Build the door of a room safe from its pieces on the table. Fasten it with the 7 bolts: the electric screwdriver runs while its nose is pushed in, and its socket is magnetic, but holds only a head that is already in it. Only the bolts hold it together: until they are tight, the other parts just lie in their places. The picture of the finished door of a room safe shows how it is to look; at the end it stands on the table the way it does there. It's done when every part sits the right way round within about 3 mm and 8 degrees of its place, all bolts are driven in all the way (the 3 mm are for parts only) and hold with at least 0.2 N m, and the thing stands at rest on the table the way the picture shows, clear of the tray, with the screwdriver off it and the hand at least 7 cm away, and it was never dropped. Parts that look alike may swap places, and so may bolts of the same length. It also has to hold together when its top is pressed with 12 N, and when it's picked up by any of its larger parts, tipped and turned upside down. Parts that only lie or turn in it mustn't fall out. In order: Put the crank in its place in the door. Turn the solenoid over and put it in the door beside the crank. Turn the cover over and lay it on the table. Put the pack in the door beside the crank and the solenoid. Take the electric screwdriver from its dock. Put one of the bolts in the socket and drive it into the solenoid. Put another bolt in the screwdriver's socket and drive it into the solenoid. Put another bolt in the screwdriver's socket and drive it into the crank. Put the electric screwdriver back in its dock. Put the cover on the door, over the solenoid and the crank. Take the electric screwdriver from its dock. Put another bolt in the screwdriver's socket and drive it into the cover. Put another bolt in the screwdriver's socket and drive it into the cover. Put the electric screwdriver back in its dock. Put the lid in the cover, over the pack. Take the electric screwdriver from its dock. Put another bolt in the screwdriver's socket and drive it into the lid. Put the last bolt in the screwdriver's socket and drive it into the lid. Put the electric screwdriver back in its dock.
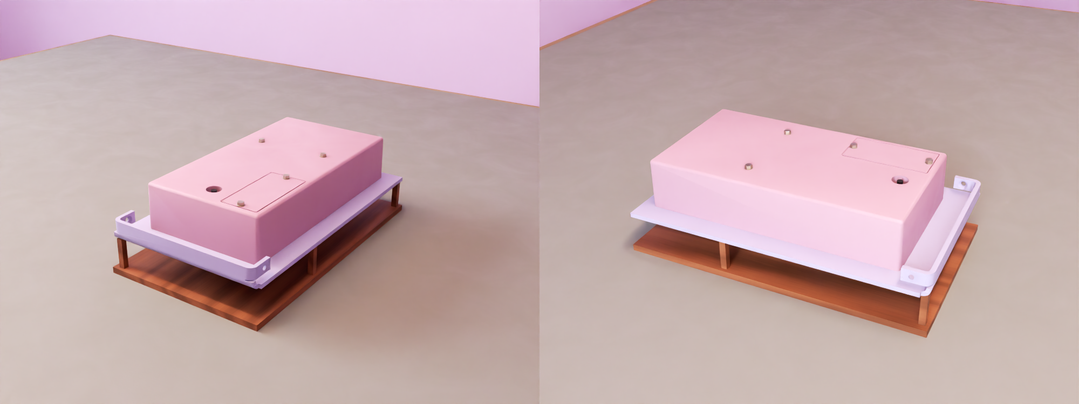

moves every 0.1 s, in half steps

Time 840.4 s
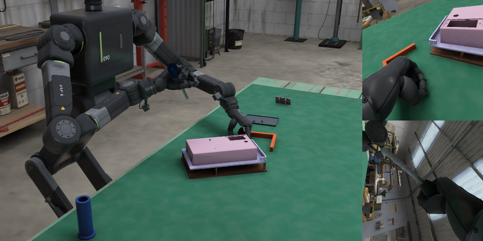C521 R510606618593507463534442574000t517550622i523558624m506551624r490538575l478536573e409626555 L556676648485594468413503550000t518461606i519448608m506457574r490460566l479461559e499627740

Lt500501500
Lt500499499i500503499m500500498r500500498l500500498
L497506500i500504498m500500497r500500497
Lt500497499m500500497l501500497
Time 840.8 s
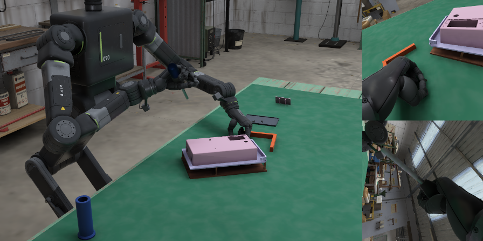C521 R510606618593507463534442574000t517550622i523558624m506551624r490538575l478536573e409626555 L556676648485594468413504550000t518462605i519448607m506456572r490460564l479461558e499627740

Lt500497499m500500497r500500497
Lm500500497r500500497l501499498
Lm500500497l500500498
Lm500500497r500500497l500500498
Lm500500497l500500498
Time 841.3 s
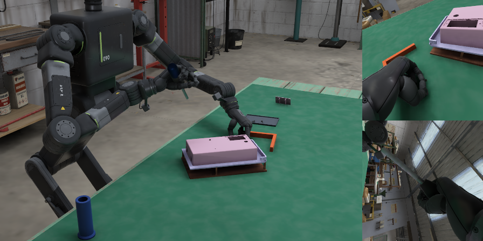C521 R510606618593507463534442574000t517550622i523558624m506551624r490538575l478536573e409626555 L556676648485594468413504550000t518461605i519448607m506456568r491460560l479461554e499627740

Lm500500497r499499498
Lr499499498l500499499
Lm500499498l500499499
Lr500499499e485516490
Li501504498l500499499
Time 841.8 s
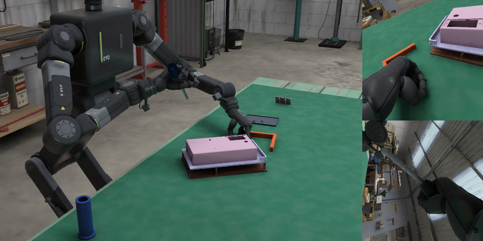C521 R510606618593507463534442574000t517550622i523558624m506551624r490538575l478536573e409626555 L556676648485594468413503550000t518461605i519448607m506455564r490459558l479459553e499627740

L497502500t501492496i502508495m500500501
L497500500t502487493i503512492
L497498500t502486492i503513491m500500499r500499499
L497496500l500500499
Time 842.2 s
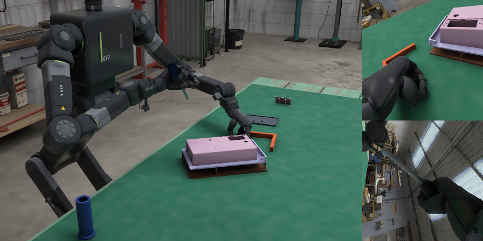C521 R510606618593507463534442574000t517550622i523558624m506551624r490538575l478536573e409626555 L556676648485594468413503550000t518461606i519448607m506455564r490458558l478459552e498628739

L497490500r500499498
L499484501
L500482500
L500484500m500500499
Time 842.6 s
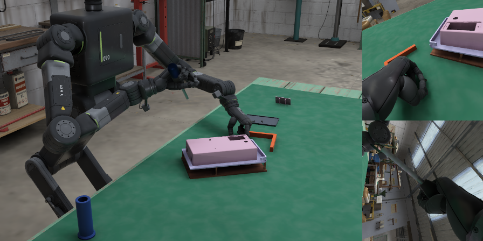C521 R510606618593507463534442574000t517550622i523558624m506551624r490538575l478536573e409626555 L555674648485594468413503550000t518461606i519449607m506455563r490457556l478459551e498628740

hold
hold
hold
hold
Ll500499500
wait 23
Rt501510496
hold
hold
hold
hold
R501498499 L500494500
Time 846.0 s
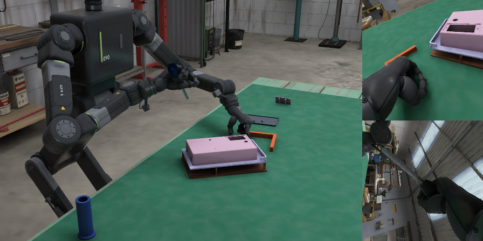C521 R510606618593507463534442574000t517550622i524559625m506551624r490538575l478536573e409626555 L555673648485594468413503550000t518461606i519449607m506455563r490457556l478458551e498628740

R510498496 L500484500
R526498495 L504470502497500503500
R548498493500502503500 L513454507490500510500
R571496493498504504500e561492508 L528440515481500518500
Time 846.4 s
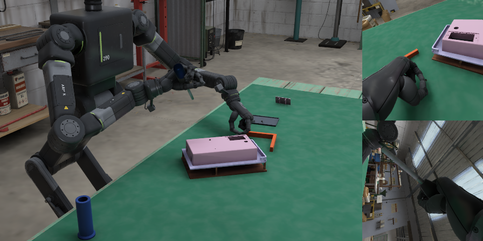C521 R515606617592507463534442574000t517550622i524559625m506551624r490538575l478536573e412626556 L556669648483592466413502550000t518461606i519449607m506455563r490457556l478458551e499626741

R589492489498506507500 L546428525471498528500
R601488489498506507500e585478513 L559424532464496535500
R606484487500508508500 L571422537458496537500
R609484487500508508500e589466520 L574426534455496537500
